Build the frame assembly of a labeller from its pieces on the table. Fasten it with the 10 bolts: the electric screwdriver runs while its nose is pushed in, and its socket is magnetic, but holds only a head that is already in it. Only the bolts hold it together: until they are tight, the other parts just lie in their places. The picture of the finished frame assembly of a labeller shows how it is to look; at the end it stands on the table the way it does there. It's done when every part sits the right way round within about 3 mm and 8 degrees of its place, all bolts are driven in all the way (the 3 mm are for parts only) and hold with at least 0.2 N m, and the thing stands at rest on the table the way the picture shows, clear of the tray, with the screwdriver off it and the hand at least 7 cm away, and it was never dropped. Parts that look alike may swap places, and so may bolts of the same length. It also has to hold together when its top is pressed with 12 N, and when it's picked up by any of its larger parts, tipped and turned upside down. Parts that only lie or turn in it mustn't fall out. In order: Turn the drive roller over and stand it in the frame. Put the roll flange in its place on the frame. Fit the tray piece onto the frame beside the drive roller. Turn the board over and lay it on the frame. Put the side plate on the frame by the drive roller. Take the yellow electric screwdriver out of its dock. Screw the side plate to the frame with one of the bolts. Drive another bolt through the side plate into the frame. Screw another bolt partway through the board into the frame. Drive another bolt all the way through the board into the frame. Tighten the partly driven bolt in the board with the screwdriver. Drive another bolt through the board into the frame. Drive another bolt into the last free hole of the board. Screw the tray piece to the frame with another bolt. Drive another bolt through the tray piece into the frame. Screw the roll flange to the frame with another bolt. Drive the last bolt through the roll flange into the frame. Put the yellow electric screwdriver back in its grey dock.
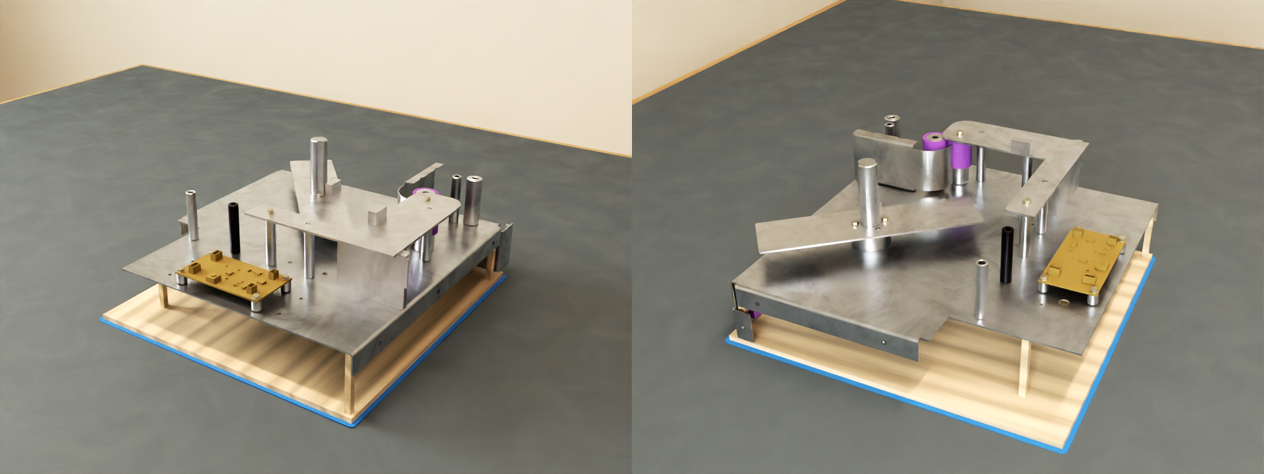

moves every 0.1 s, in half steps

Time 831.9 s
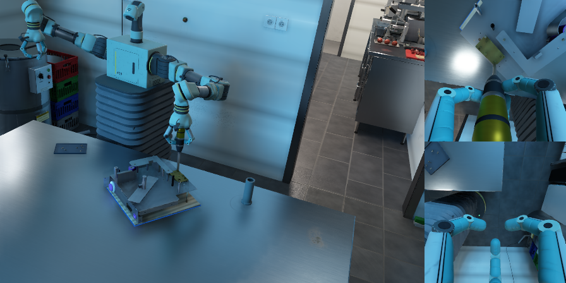C527 R294670762501600500435500576036t500474633i523513633m478513633e278640823 L487705636501600499406501465027t500520630i504476627m481508626e526661693

hold
hold
hold
hold
hold
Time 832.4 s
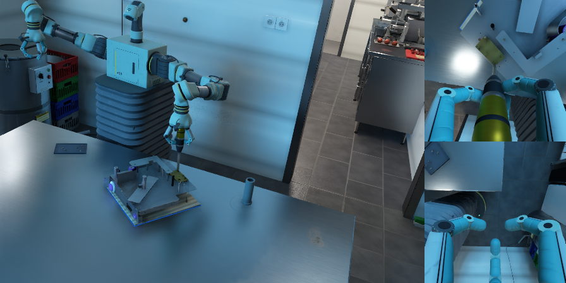C527 R294670762501600500435500576036t500474633i523513633m478513633e278640823 L487705636501600499406501465027t500520630i504476627m481508626e526661693

hold
hold
hold
hold
hold
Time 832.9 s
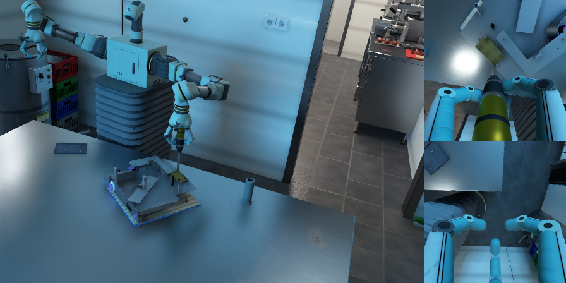C527 R294670762501600500435500576036t500474633i523513633m478513633e278640823 L487705636501600499406501465027t500520630i504476627m481508626e526661693

hold
hold
hold
hold
hold
